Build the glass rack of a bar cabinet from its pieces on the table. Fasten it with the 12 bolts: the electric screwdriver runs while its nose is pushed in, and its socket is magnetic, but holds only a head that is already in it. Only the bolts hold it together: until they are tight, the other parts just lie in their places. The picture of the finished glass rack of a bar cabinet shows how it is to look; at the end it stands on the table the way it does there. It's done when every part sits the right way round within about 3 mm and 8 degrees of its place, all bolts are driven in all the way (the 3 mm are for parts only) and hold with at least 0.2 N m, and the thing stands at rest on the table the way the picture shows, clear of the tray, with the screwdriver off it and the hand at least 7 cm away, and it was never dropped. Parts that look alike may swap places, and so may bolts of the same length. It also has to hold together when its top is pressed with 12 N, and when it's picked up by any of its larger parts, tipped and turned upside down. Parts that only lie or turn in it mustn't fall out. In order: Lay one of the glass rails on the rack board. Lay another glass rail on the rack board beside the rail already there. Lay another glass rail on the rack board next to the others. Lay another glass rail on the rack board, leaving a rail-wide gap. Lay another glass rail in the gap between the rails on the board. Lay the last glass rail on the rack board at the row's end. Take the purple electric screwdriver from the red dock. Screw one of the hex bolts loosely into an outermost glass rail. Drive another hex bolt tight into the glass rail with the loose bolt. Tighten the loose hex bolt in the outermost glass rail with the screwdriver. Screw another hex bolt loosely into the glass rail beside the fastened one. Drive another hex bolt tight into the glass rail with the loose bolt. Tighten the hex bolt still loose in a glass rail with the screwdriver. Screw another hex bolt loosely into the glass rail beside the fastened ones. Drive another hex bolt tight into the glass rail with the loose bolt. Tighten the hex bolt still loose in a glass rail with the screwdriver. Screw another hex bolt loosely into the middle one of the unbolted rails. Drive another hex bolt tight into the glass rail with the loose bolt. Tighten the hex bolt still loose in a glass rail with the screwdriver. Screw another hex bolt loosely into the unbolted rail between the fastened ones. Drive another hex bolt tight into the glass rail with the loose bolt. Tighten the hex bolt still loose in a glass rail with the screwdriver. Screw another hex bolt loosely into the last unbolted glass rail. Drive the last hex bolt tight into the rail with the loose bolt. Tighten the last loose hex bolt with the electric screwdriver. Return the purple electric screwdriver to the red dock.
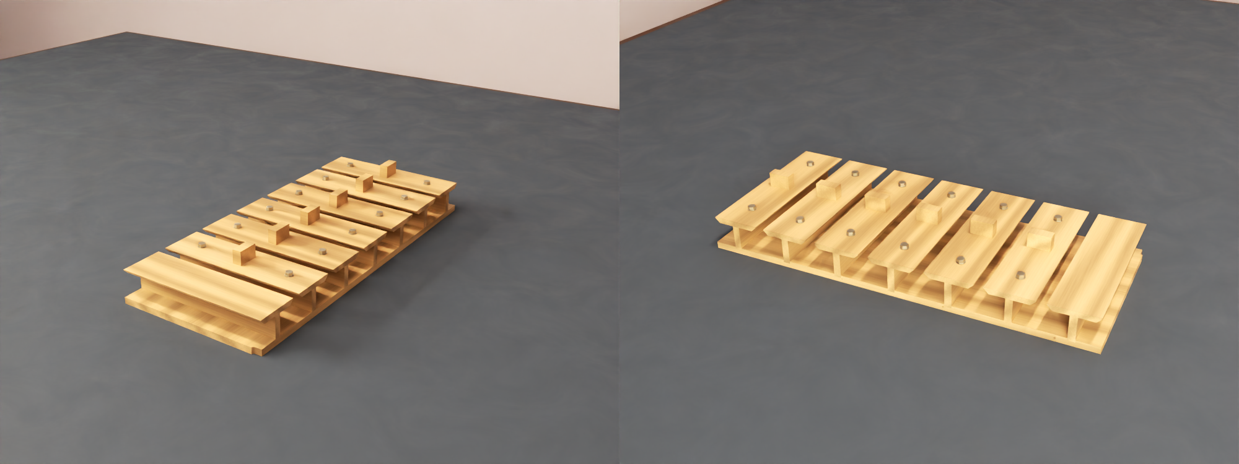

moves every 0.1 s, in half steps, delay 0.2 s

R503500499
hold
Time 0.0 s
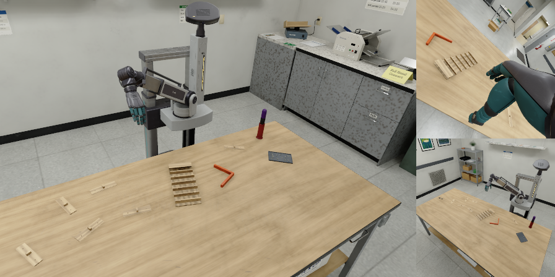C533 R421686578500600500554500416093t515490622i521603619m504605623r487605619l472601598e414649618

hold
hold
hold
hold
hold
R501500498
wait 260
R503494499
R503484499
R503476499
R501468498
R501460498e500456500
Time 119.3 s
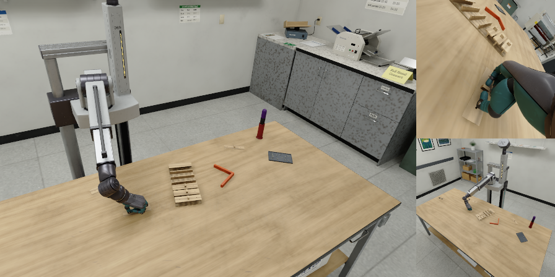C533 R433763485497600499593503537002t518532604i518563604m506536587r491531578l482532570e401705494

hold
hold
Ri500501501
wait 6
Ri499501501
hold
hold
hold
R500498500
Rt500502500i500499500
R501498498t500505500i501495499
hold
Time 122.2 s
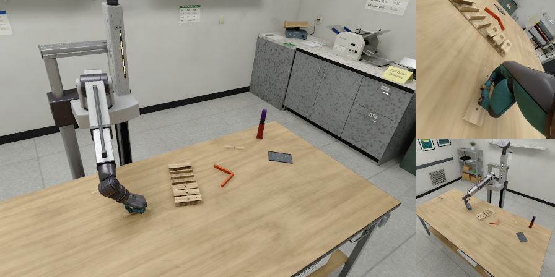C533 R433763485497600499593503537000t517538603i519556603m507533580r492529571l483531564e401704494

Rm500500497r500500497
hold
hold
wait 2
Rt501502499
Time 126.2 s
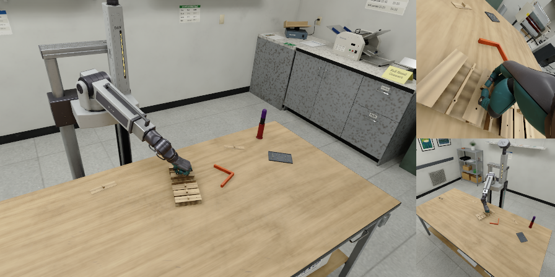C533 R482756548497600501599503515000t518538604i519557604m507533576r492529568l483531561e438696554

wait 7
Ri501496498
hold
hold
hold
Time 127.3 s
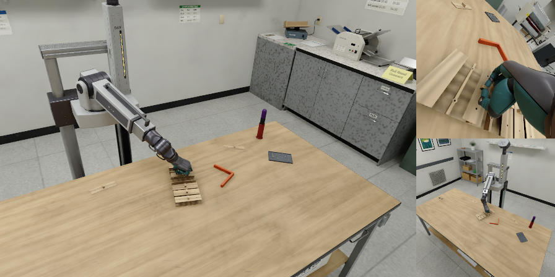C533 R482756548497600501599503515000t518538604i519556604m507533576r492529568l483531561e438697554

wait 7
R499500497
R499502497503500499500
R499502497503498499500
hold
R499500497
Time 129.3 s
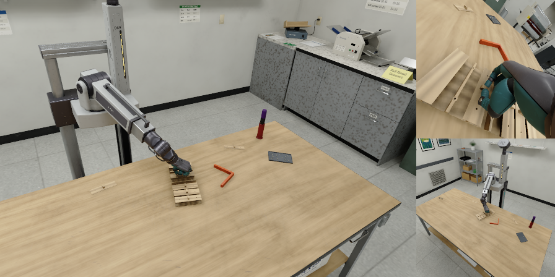C533 R482757548497600502598502518000t518538604i520556604m507533576r492529568l483531561e438698552

hold
Rt500502499
hold
hold
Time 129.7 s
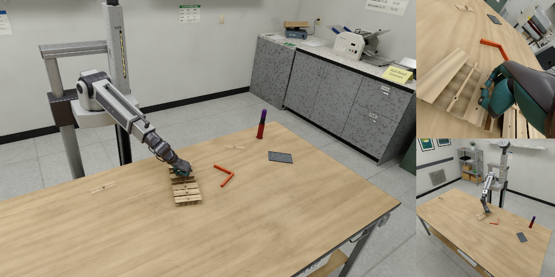C533 R482757548497600502598502519000t518538604i520556604m507533576r492529568l483531561e438698552

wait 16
Rt500501499i500497498
Rt500501500i500499500
Rt500499500i500501500r500500501
Rr500500499
Rt500499500i500501500r500500499
Rt500498500i500501500r500500499
Rt500496502i500503501
Rt500494501i499506501m500501503r500500503l500500502
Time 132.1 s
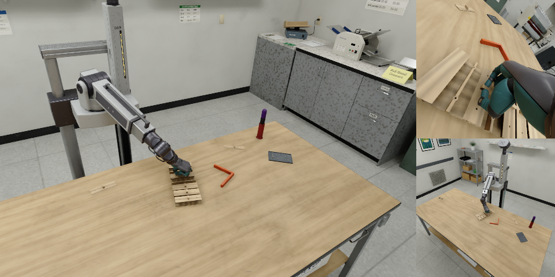C533 R482757548497600502598502519000t518536604i519558604m507533576r492529568l483531561e438698552

Rt500497500i499505501m500502507r500501504l499501504
Rt499500499m500502508r499502505l499501505
Rm500502507r499502506l500501506
Rm500501503r500501505l500501505
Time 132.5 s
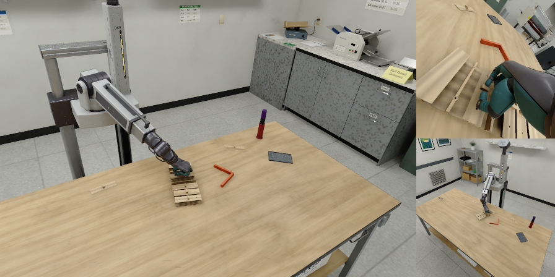C533 R482757548497600502598502519002t518531605i519563605m507534580r492530571l482531564e438698552

R499498497i500499500m499501503r500501503l500501502
R499496497r500500502l500501502
hold
R499496497m500501501
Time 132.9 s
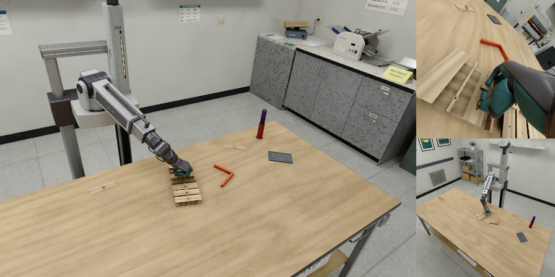C533 R482757548497600502598502519002t517533604i518563605m506535586r491531577l482532569e438698552

R499494497l500500501
R501490498
R501486498
R499486497
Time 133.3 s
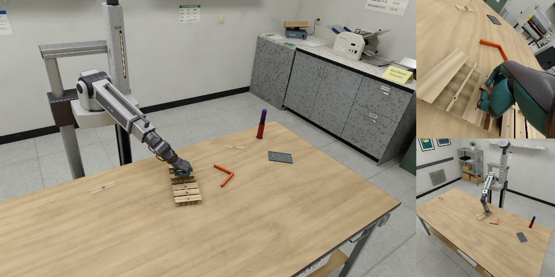C533 R481756548497600502598502519002t517533604i519563605m506536587r491531578l482533570e438697552

R499488497
R501492498
hold
hold
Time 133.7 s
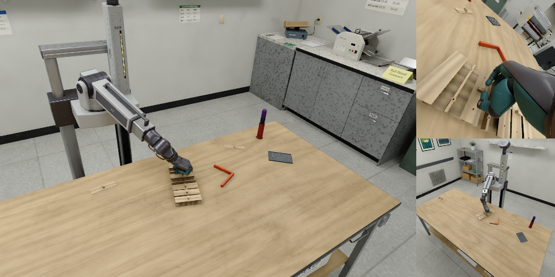C533 R482753548497600502598502519002t517533604i519563605m506536587r491531578l482533571e438695552

hold
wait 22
R498496499
R498480499
R499460497
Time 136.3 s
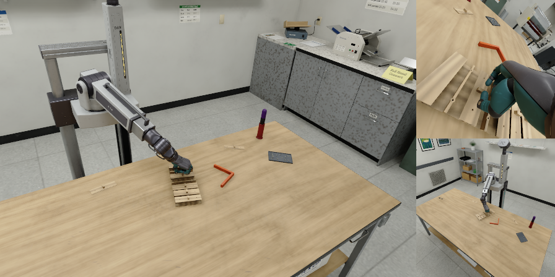C533 R482753548497600502598502519002t517533604i519563605m506536587r491531578l482533571e438694552

R499438497
R498422499
R498416499
R499418497
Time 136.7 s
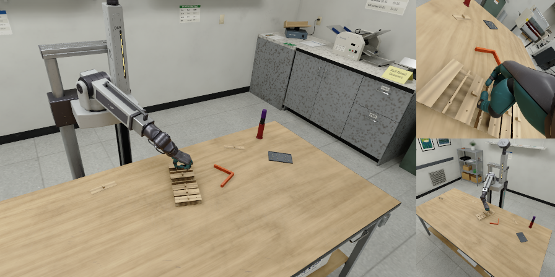C533 R482740548497600502598502519002t517533604i519563605m506536587r491531578l482533571e437684553

R499438497
R499462497
R502482496
hold
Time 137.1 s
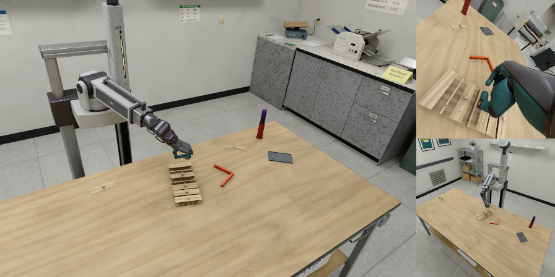C533 R481726548497600502598502519002t517533604i519563605m506536587r491531578l482533571e437673553

R499500497
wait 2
B500502500
B500509500
B500517500
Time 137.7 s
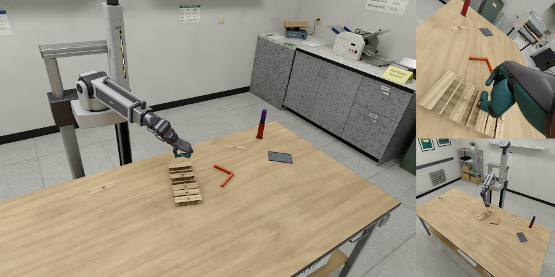C533 R482726548497600502598502519002t517533604i519563605m506536587r491531578l482533571e437672553

B500519500
B500511500
hold
hold
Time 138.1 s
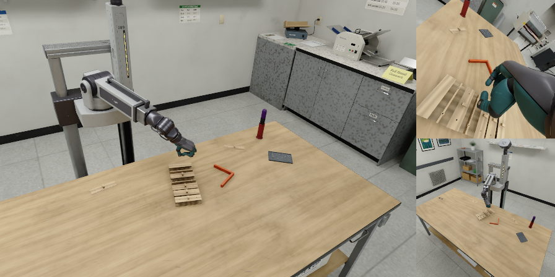C533 R488726552497600502598502519002t517533604i519563605m506536587r491531578l482533571e442672556

hold
hold
hold
hold
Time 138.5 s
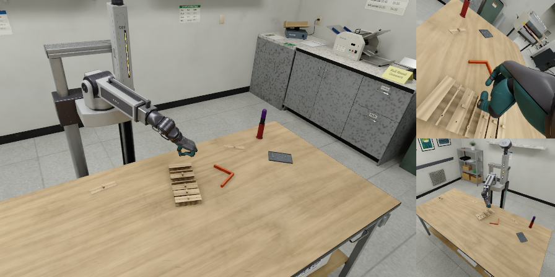C533 R487726551497600502598502519002t517533604i519563605m506536587r491531578l482533571e442672556

hold
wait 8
R487494495499498502500
R472486490497494501500
R448490485497490503500
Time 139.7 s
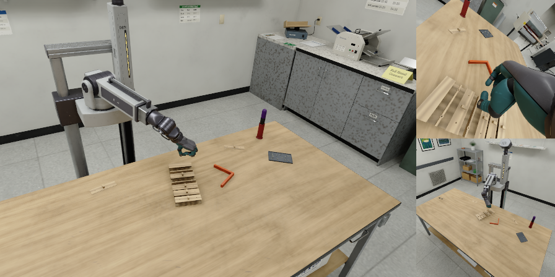C533 R487726551497600502598502519002t517533604i519563605m506536587r491531578l482533571e442672556

R422504479495486507500
R412516468492482508500
R412520457494480508500
R417518450494482508500
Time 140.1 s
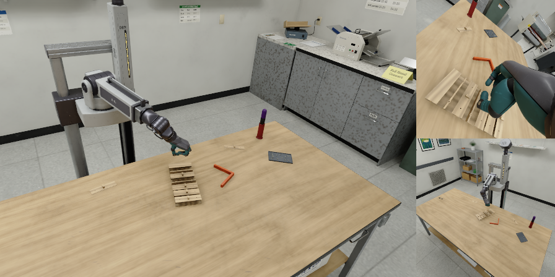C533 R473725548494600498596506527002t517533604i519563605m506536587r491531578l482533571e431671553

R417518448494482508500
R415520450497484507500
R413520449500486506500
R412518451500486506500
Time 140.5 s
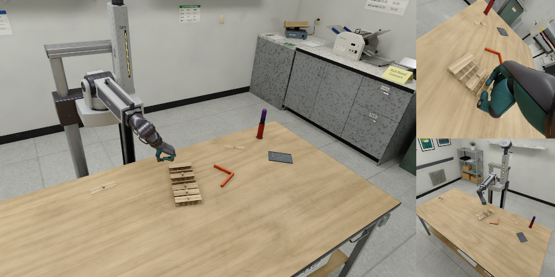C533 R455729537490599493591512540002t517533604i519563605m506536587r491531578l482533571e419673544

R411518454500486504500
R407516459501488503500
R405516463501490503500
R406516465499492502500
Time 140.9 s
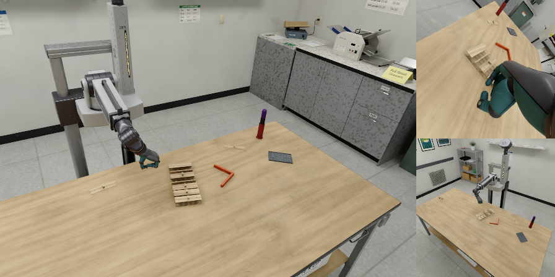C533 R435733527489599492586513549002t517533604i519563605m506536587r491531578l482533571e405676535

R407516464497494501500
R406516472502492501500
R406516487506490500500
R404516497507492499500
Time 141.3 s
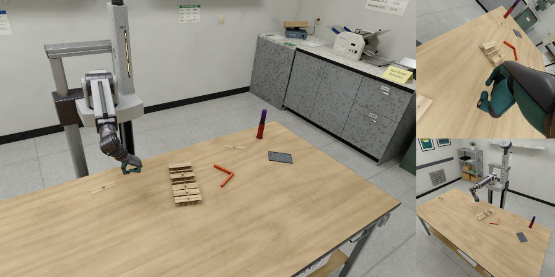C533 R415736520491599491583513554002t517533604i519563605m506536587r491531578l482533571e389679529

R401518498508492497500
R409524501506494496500
R418534505506496496500
R435546510505496498500
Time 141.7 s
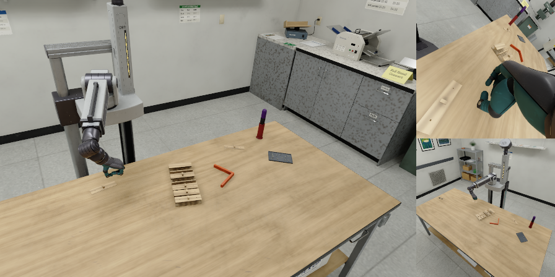C533 R394740519494600495580507560002t517533604i519563605m506536587r491531578l482533571e371683526

R458558513503496499500
R477558508
R490550502502500501500
R498532499
